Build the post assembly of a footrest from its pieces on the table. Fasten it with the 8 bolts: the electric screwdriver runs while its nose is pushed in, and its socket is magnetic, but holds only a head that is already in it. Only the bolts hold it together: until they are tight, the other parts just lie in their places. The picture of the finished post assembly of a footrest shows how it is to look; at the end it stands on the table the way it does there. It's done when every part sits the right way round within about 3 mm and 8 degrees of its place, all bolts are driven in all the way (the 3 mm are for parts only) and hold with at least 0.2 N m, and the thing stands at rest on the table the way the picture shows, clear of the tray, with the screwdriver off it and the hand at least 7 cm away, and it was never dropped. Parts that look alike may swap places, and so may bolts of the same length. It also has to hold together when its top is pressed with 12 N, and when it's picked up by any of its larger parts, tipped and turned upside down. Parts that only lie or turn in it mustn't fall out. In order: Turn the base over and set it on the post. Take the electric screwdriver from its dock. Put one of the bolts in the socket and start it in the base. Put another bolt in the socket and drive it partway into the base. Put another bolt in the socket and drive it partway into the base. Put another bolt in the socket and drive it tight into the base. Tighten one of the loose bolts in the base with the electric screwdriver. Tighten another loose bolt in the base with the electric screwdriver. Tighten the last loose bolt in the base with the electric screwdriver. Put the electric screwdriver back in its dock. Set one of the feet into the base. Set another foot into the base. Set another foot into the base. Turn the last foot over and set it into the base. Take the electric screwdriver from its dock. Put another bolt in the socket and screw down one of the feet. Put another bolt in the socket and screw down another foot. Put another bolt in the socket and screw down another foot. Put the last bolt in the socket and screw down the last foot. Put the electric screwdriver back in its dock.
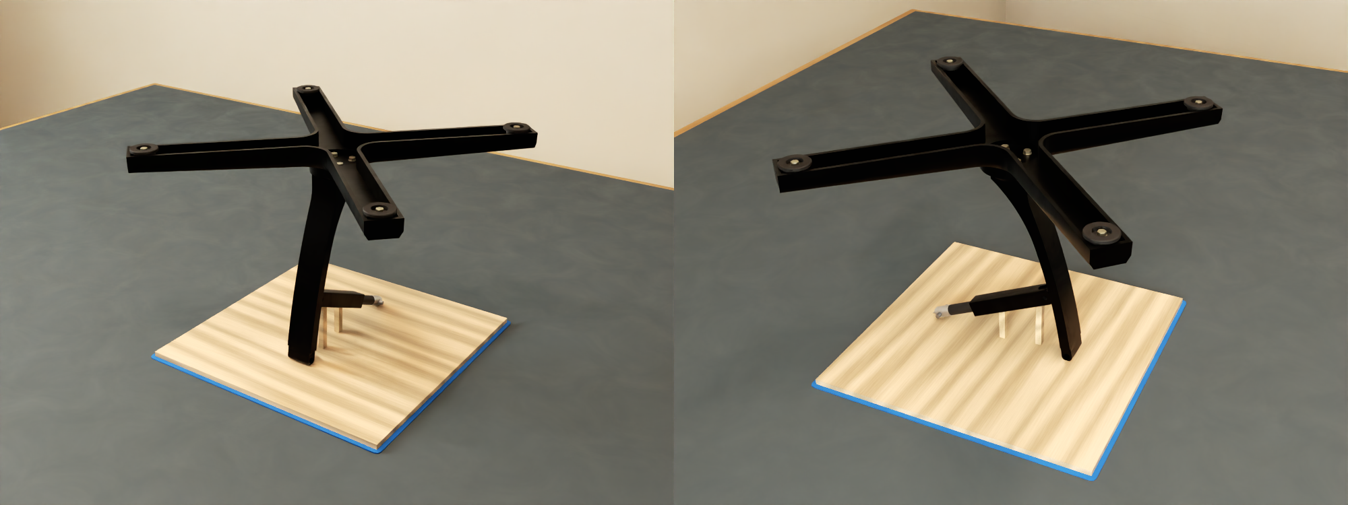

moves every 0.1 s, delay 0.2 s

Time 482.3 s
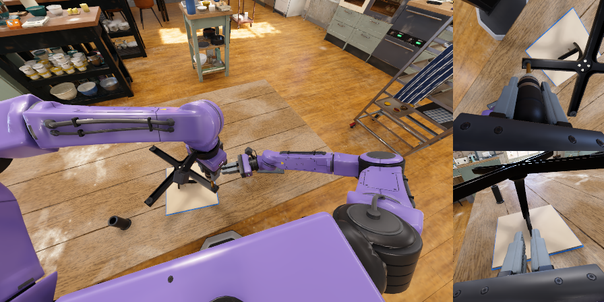C556 R494656331405529492491499600013e608596300 L487607302500600501424499565034e407539279

hold
hold
hold
hold
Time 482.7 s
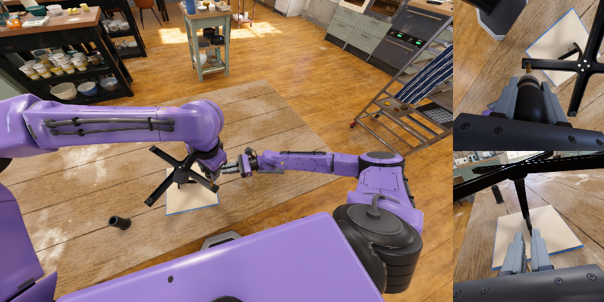C556 R494656331405529492491500600013e608596299 L487607301500600500424499565034e407539278

hold
hold
L502497499
L503497498
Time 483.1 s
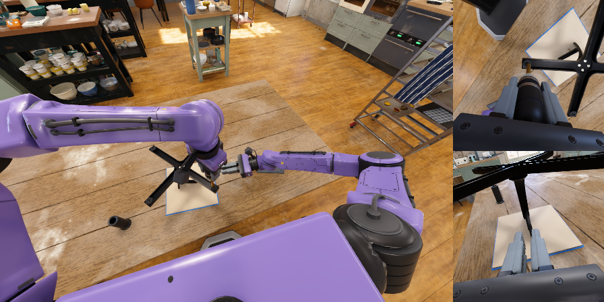C556 R494656331405529492491499600013e608596300 L487607301500600500424499565034e407539278

L503499498
L502502498
L501503499
L500504500
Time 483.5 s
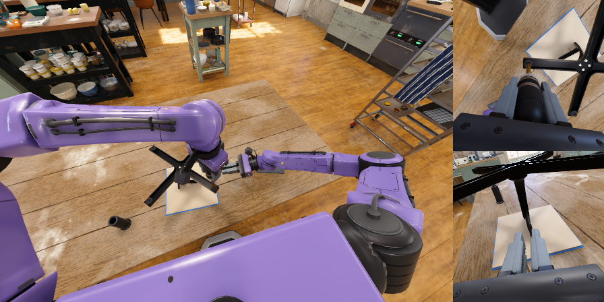C556 R494656331405529492491499600013e608596300 L488607301500600500424499565034e408539279

L500504500
L500504499
L500503499
L500503499
